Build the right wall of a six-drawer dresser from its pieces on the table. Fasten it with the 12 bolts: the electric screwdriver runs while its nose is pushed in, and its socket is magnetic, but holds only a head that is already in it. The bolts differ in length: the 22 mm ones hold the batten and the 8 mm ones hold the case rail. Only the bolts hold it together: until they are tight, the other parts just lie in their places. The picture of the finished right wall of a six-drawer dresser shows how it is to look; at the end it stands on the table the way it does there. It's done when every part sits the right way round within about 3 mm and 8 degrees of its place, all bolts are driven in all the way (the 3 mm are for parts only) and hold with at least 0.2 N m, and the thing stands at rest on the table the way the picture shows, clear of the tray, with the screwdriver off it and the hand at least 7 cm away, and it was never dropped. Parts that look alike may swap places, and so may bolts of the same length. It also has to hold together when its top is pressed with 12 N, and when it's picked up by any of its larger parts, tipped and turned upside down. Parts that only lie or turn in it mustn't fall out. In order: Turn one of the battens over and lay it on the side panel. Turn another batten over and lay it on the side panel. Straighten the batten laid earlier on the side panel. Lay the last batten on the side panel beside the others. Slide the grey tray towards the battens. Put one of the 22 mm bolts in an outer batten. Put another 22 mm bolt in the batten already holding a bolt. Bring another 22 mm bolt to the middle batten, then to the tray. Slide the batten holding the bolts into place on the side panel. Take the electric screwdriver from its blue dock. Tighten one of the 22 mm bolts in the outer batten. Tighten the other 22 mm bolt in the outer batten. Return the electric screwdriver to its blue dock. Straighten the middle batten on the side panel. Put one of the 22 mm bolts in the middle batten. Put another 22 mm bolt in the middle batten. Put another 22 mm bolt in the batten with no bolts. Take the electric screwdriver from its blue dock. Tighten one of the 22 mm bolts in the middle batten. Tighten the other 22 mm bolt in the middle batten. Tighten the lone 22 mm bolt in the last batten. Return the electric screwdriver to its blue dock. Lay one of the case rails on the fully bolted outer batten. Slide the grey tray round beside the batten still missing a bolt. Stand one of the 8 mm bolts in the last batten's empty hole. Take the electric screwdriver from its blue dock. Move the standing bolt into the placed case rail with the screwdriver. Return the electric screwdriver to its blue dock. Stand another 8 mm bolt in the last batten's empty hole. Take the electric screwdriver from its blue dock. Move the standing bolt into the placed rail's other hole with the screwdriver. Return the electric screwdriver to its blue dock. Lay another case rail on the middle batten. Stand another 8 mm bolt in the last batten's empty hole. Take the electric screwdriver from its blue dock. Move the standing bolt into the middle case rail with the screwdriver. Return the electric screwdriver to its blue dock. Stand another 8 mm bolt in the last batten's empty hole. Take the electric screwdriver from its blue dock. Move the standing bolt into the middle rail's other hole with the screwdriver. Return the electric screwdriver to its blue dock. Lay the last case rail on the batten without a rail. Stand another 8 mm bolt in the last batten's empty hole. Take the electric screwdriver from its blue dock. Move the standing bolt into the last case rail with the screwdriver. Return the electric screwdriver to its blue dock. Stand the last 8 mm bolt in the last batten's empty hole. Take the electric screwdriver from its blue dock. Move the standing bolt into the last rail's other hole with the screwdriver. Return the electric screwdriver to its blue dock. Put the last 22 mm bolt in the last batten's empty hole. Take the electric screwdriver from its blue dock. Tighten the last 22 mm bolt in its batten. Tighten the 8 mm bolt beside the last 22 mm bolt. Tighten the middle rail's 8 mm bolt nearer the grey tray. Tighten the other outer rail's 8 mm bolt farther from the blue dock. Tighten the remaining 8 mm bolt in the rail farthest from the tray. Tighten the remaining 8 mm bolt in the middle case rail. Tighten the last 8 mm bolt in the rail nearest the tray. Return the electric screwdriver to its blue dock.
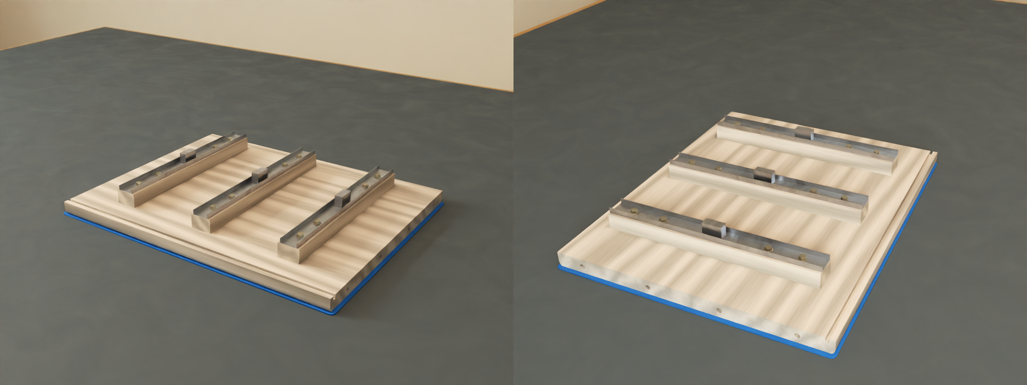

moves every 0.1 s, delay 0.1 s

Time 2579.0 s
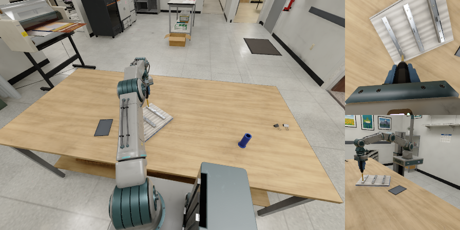C546 R450657449501600498412500453029e457585363 E420547

R500501500
R500503500
R500505500500501500500
R499506499
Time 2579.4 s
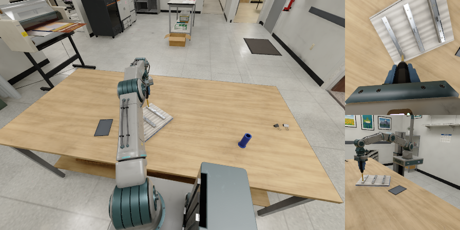C546 R450658449501600498412500453029e457586363 E420547

R500506499
hold
R500504500
R499505500499501500500
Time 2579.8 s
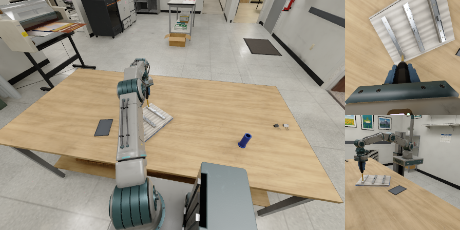C546 R450658449501600498411500454029e457586363 E420547

hold
R500506499500501500500
hold
hold
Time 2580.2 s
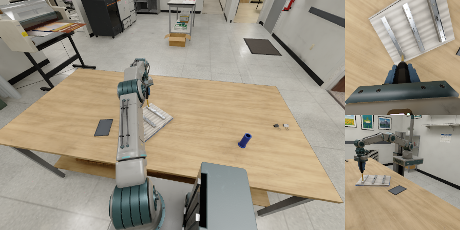C546 R450659449501600498411500455029e457585363 E420547

R500505500499501500500
hold
hold
R500505499500501500500
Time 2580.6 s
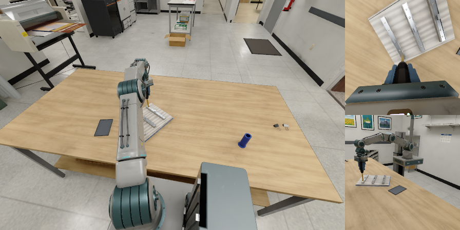C546 R450659449501600498410500455029e457586363 E420547

R500506499
hold
hold
R500505500499501500500
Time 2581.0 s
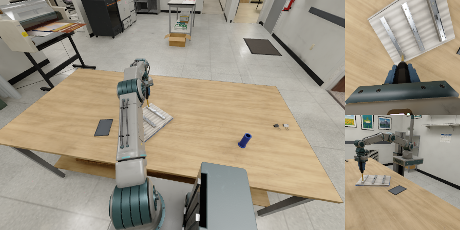C546 R450659449501600498410500456029e457586363 E420547

hold
hold
R500506499500501500500
hold
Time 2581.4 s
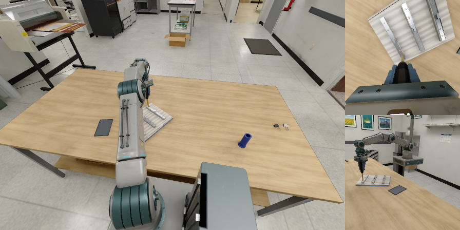C546 R450659449501600498410500457029e457586363 E420547

hold
hold
R500506500499502500500
hold
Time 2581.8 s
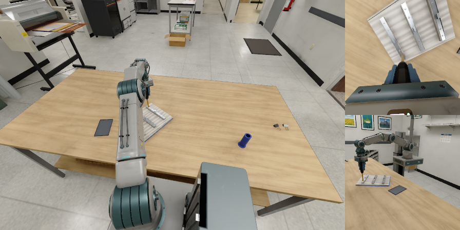C546 R450659449501600498410500457029e457586363 E420547

hold
hold
R500506499500501500500
hold
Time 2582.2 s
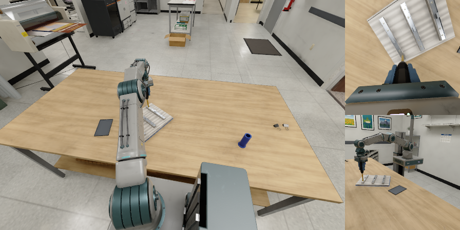C546 R450659449501600498409500458029e457586363 E420547

hold
hold
R500506500499501500500
hold
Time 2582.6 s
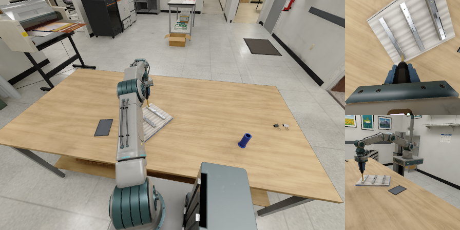C546 R450659449501600498409501459029e457586363 E420547

hold
R500506499500501501500
hold
hold
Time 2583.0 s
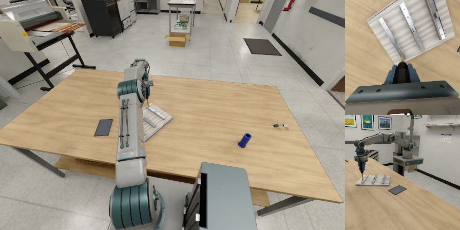C546 R450659449501600498408500460029e457586363 E420547

R500506500499501500500
hold
hold
R500506499500501500500
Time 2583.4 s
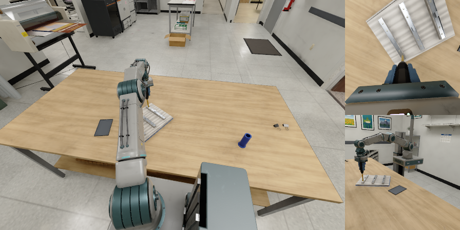C546 R450659449501600498408500461029e457586363 E420547

hold
hold
hold
hold
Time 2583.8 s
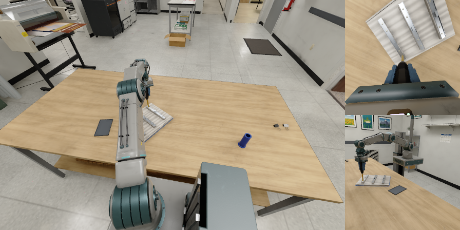C546 R450659449501600498408501462029e457586363 E420547

hold
hold
hold
hold
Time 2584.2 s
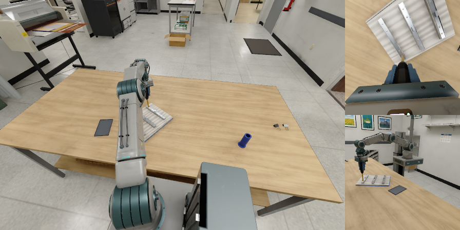C546 R450659449501600498408501462029e457586363 E420547

hold
hold
hold
hold
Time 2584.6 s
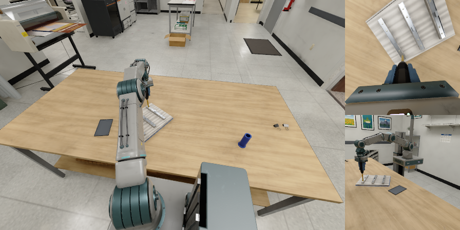C546 R450659449501600498408500462029e457586363 E420547

hold
hold
hold
hold
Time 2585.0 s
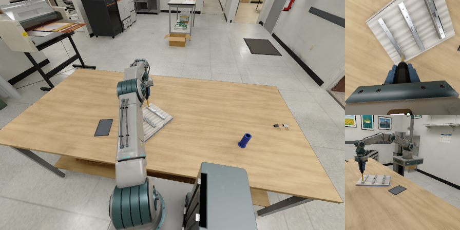C546 R450659449501600498408500462029e457586363 E420547

hold
hold
hold
hold
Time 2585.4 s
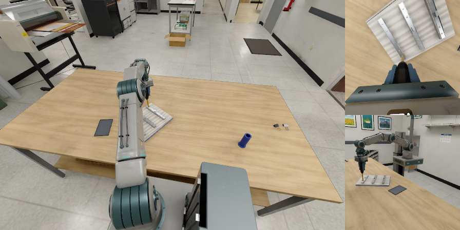C546 R450659449501600498408500462029e457586363 E420547

R500505500
R500503500
R500499500
R500494500
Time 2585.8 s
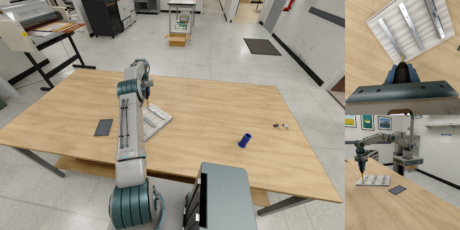C546 R450659449501600498408500462029e457586363 E420547

R500490499
R502484498
R505481495
R512486490
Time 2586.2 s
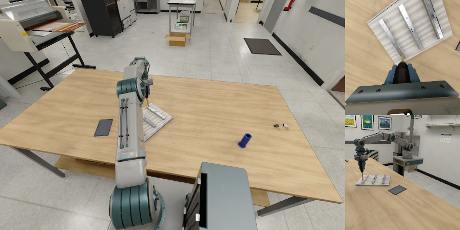C546 R450655448501600498408500462029e457584362 E420547

R519491484
R526493477e513463485
R531496473
R535497470
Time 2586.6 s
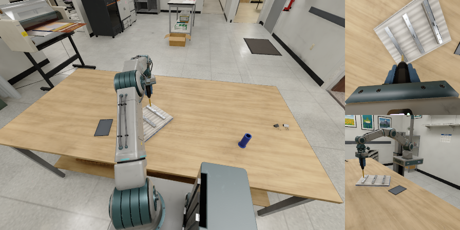C546 R459651441501600498408500462029e462568356 E420547

R535498470
R533499472
R529502476
R523504481499500499500
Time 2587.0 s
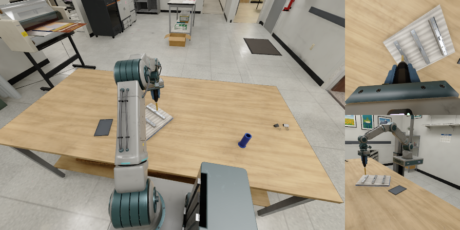C546 R472651430501600498408500462029e467557349 E420547

R515504486
R508504493
R504503497
R501502500
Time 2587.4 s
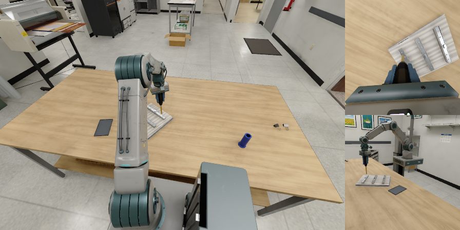C546 R478653425502600498408501462029e469555348 E420547

hold
hold
hold
hold
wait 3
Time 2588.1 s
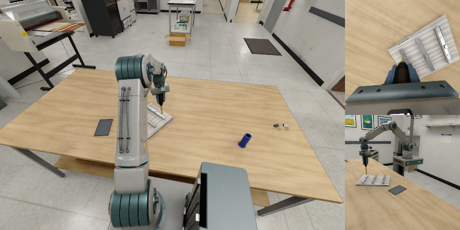C546 R478653425502600497408501462029e469556348 E420547

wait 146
R501500499
R501501497
R502502496
R502503495
R502504495
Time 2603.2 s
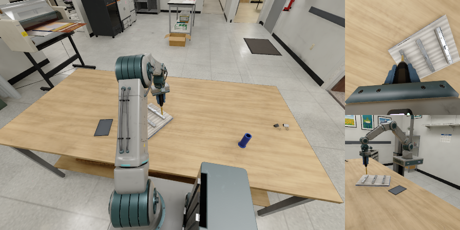C546 R479654425502600498408501462029e469555348 E420547

R502504496
R501503497
R501502498
R500501499
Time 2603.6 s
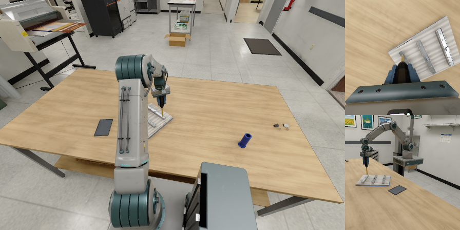C546 R479656423502600497408501462029e469555348 E420547

R500501499
hold
R500501500
hold
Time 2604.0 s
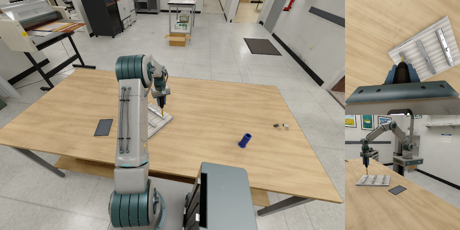C546 R479657423502600498408501462029e469555348 E420547

R500499500
hold
hold
hold
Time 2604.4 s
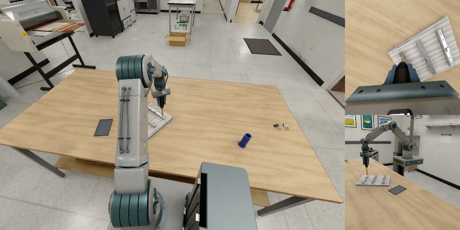C546 R479657423502600497408501462029e469555348 E420547

hold
hold
hold
hold
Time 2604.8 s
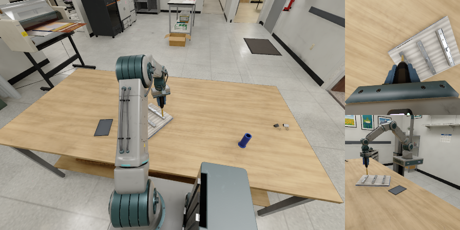C546 R479657423502600497408501462029e469555348 E420547

hold
hold
hold
hold
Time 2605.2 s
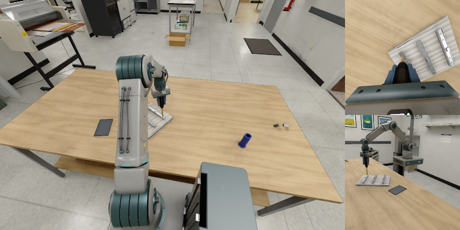C546 R479657423502600497408501462029e469555348 E420547

hold
hold
hold
hold
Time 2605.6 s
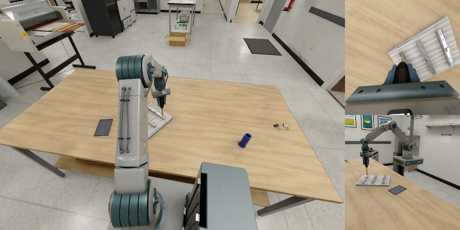C546 R479657423502600497408501462029e469555348 E420547

hold
hold
hold
R500500500
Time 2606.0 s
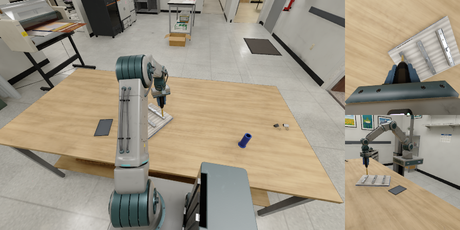C546 R479657423502600497408501462029e469555348 E420547

R500503500
R500505500
R500506499500501500500
hold
